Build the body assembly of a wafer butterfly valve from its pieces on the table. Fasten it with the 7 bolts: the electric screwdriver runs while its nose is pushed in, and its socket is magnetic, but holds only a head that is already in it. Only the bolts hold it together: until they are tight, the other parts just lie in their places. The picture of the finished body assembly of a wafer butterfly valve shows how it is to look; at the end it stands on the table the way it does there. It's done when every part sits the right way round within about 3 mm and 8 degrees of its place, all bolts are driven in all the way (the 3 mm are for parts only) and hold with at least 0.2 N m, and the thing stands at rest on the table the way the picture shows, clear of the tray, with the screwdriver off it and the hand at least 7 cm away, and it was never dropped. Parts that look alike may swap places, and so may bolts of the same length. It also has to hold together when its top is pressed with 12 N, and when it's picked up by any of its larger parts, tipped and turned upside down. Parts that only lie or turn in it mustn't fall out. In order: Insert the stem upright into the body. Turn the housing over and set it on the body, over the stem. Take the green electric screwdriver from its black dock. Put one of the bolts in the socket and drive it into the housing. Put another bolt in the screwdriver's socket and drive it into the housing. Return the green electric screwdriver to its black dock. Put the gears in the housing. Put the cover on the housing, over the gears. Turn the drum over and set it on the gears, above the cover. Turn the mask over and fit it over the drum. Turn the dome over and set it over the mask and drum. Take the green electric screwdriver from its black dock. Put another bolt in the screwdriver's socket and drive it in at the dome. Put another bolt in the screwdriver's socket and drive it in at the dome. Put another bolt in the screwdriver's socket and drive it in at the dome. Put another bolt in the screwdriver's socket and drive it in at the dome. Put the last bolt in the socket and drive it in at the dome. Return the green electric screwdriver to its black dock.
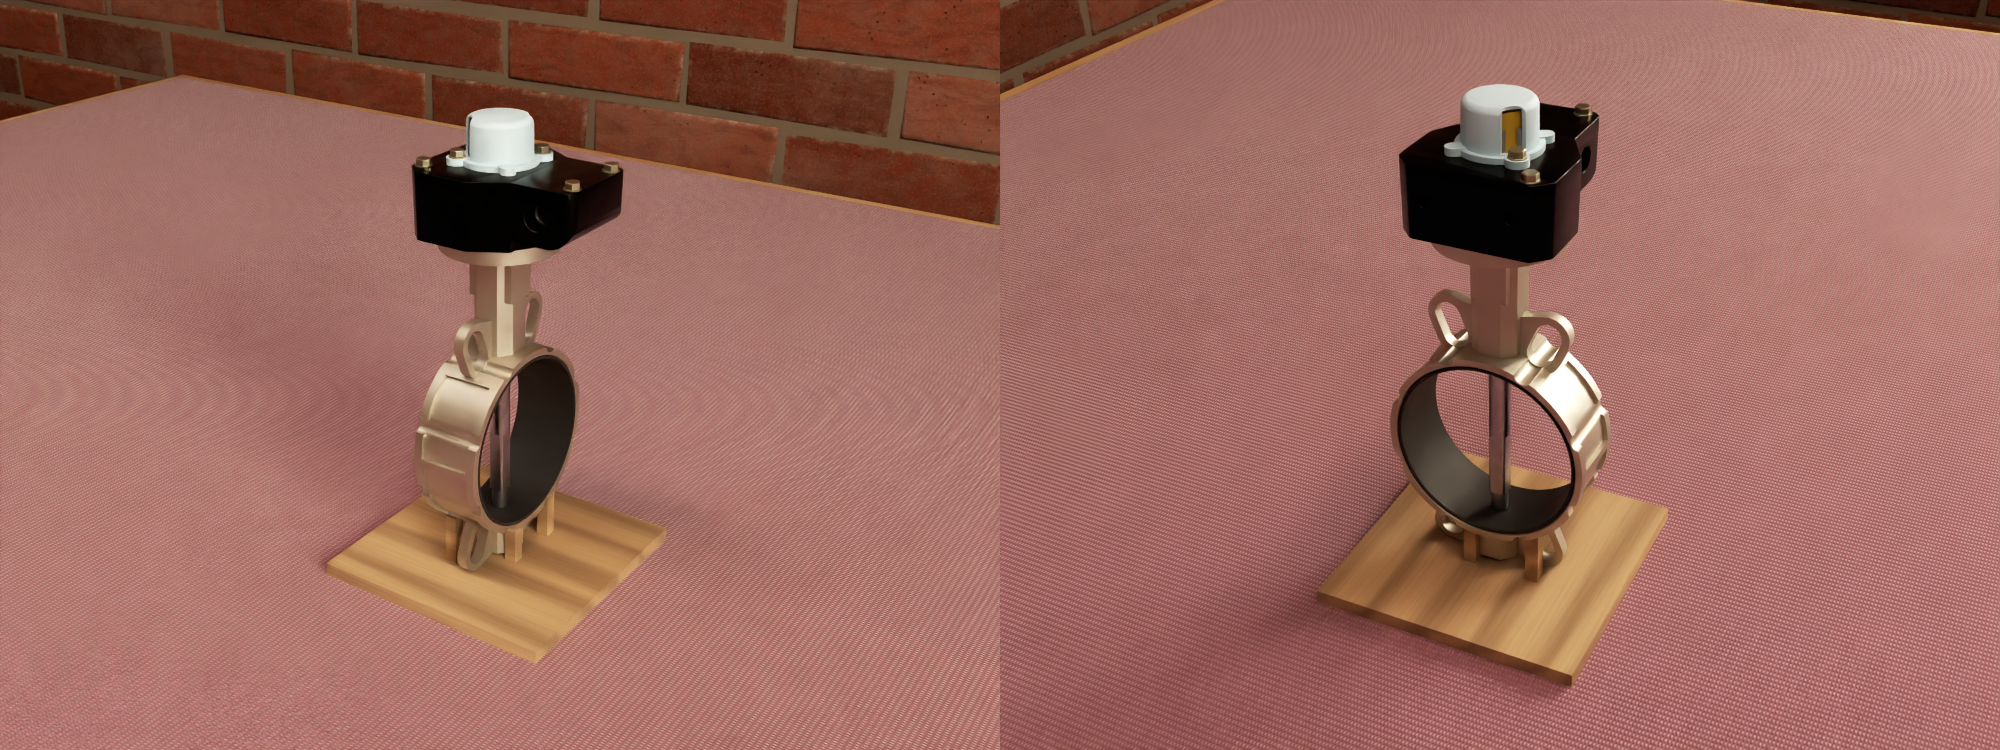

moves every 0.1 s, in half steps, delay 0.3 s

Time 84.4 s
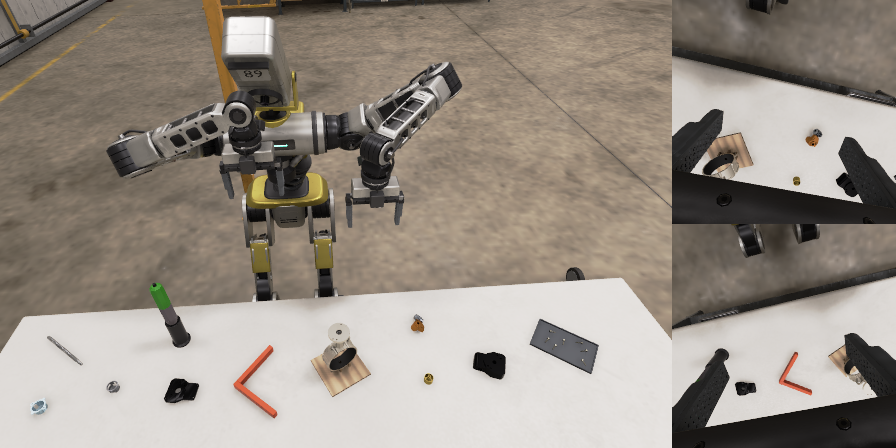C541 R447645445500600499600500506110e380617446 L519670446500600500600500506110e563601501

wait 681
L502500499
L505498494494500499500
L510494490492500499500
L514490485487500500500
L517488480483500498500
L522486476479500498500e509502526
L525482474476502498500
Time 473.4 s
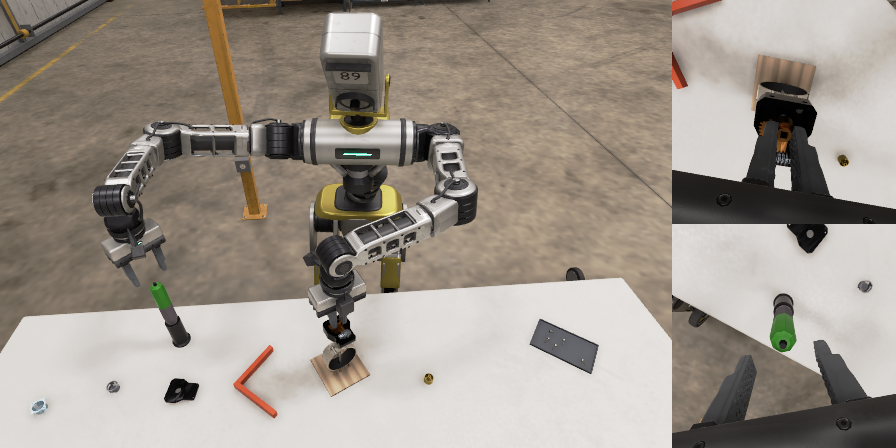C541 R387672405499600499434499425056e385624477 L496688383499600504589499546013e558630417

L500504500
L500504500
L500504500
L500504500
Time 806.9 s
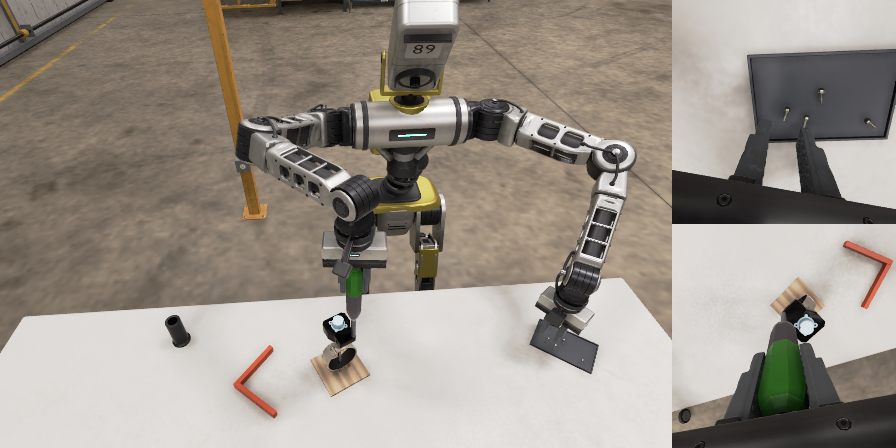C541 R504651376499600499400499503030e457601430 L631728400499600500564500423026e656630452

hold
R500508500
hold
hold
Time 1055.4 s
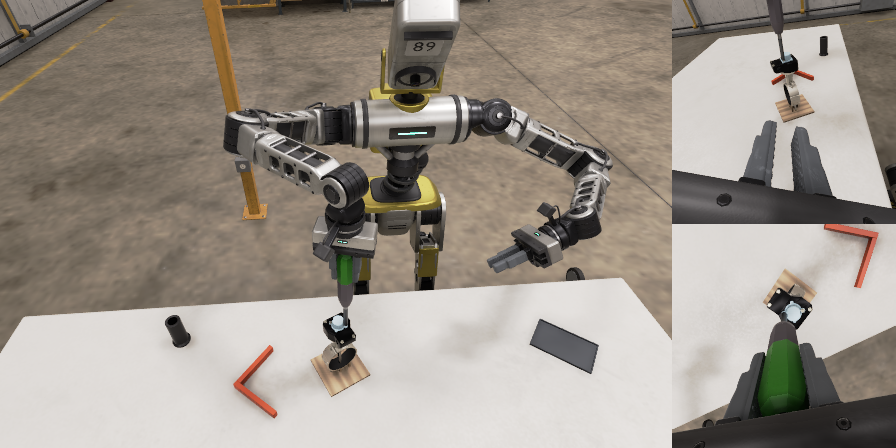C541 R500650382499600499402499521030e450598434 L582667404410535475488536593016e666652481

hold
hold
hold
hold
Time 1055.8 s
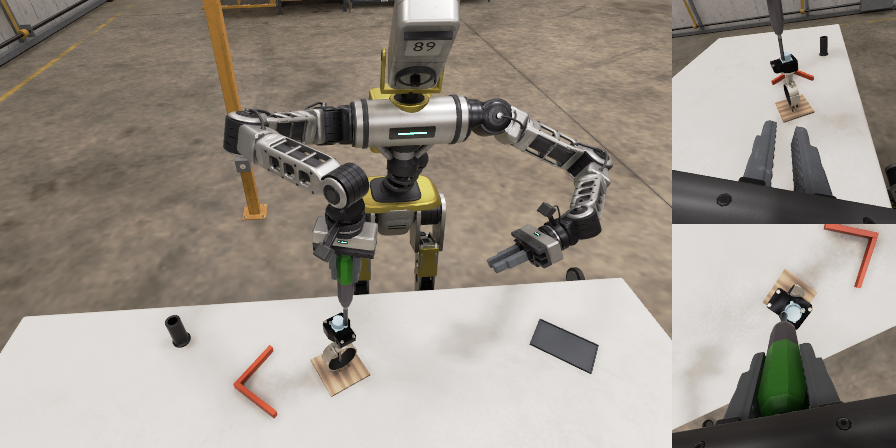C541 R500650382499600499402499521030e450598434 L582667404410535475488536593016e666652481

hold
R500508500
hold
hold
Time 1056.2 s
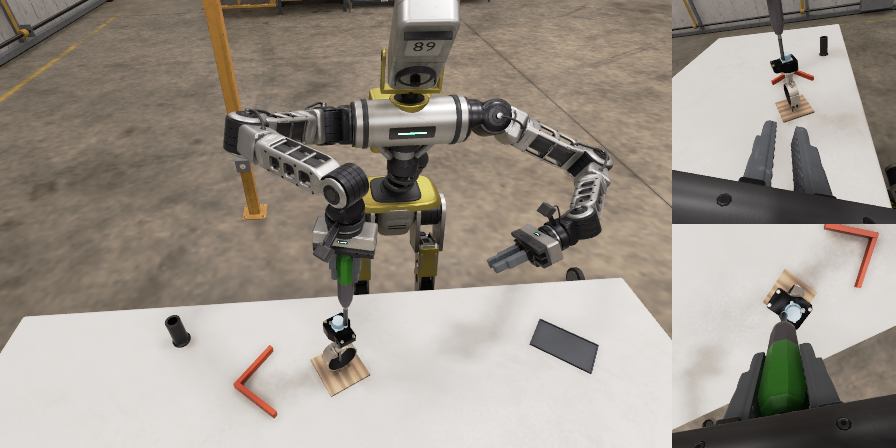C541 R500650382499600499402499521030e450598434 L582667404410535475488536593016e666652481

hold
hold
R500508500
hold
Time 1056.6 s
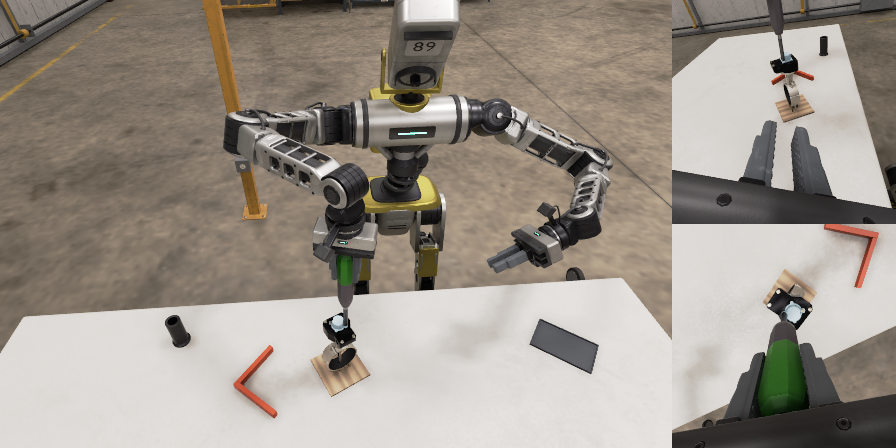C541 R500650382499600499402499521030e450598434 L582667404410535475488536593016e666652481

hold
hold
R500508500
hold
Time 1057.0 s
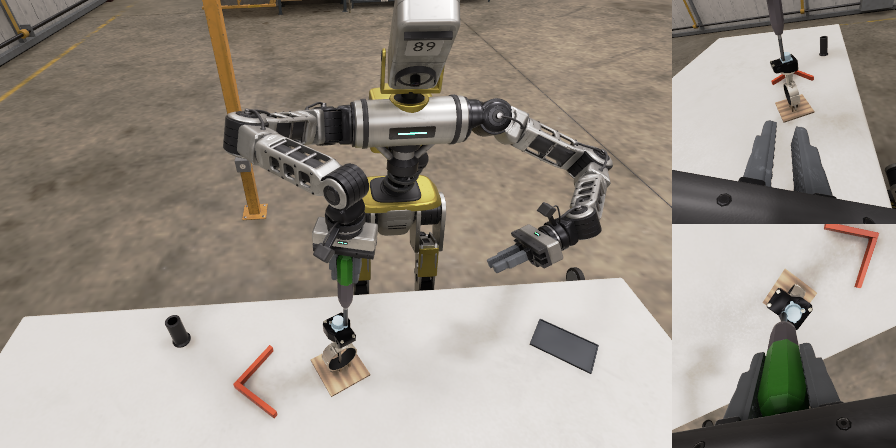C541 R500650383499600499402499521030e450599434 L582667404410535475488536593016e666652481

hold
hold
hold
R500508500
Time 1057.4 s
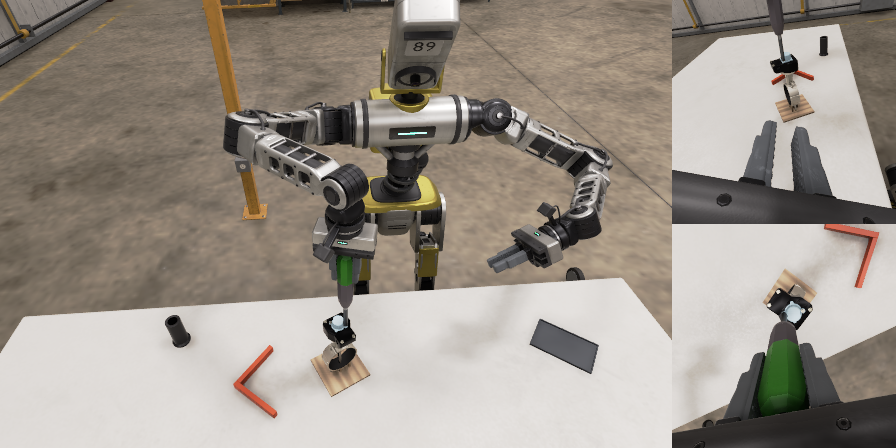C541 R500650382499600499402499521030e450599434 L582667404410535475488536593016e666652481

hold
hold
hold
R500508500
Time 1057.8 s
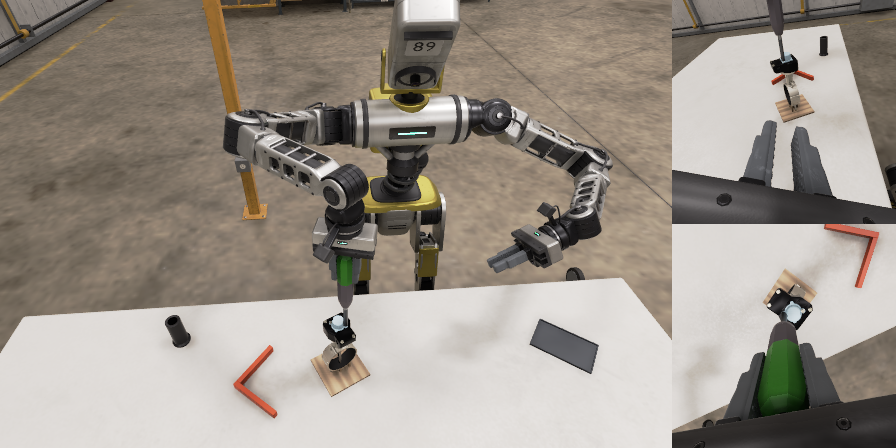C541 R500651382499600499402499521030e450599434 L582667404410535475488536593016e666652481

hold
hold
hold
hold
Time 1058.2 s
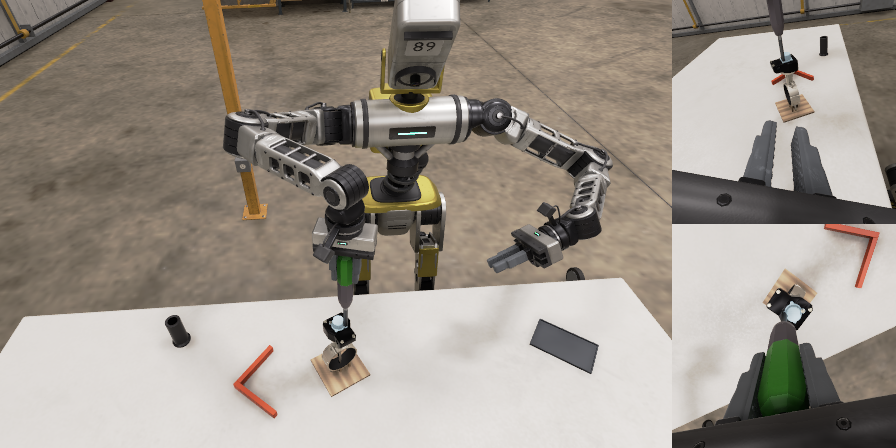C541 R500651382499600499402499521030e450599434 L582667404410535475488536593016e666652481

hold
R500508500
hold
hold
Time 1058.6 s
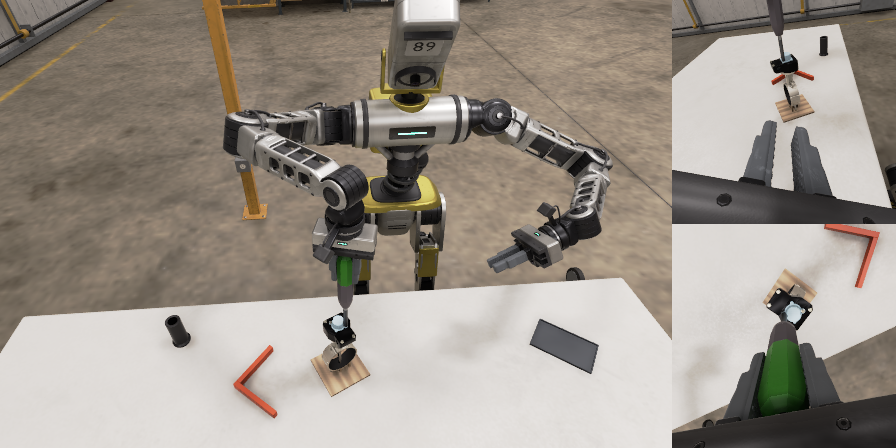C541 R500651382499600499402499521030e450599434 L582667404410535475488536593016e666652481

hold
R500508500
hold
hold
